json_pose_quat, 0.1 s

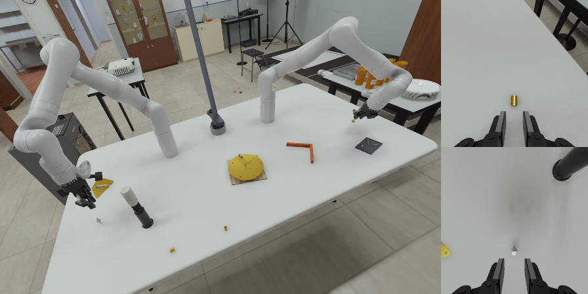R 376 -682 144, 0 1 -100, 100 9 0, 26. L 395 713 65, -51 22 -83, 39 92 1, 22. Camera 1062 -295 749, -75 20 -63, 36 92 -14
{"right": {"position": [0.376, -0.682, 0.144], "rotation": [0.002, -0.676, -0.737, -0.002], "gripper": 0.026}, "left": {"position": [0.395, 0.713, 0.065], "rotation": [0.285, -0.191, -0.937, -0.061], "gripper": 0.022}}

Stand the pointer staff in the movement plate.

{"right": {"position": [0.374, -0.702, 0.113], "rotation": [0.000, -0.700, -0.715, 0.000]}}
